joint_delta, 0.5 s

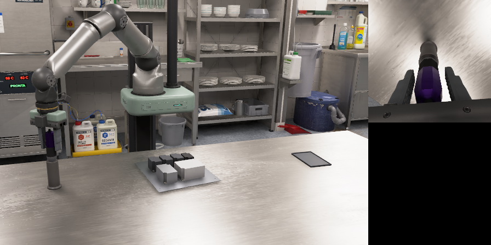R joints 33 55 -19 75 20 53 -17, 495 -443 152, 0 0 -100, 63 78 1, 46. Torso joints 585. Base. Camera 1755 -408 595, -91 31 -29, 32 95 2

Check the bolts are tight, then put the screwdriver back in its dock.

R494437487488479574513500
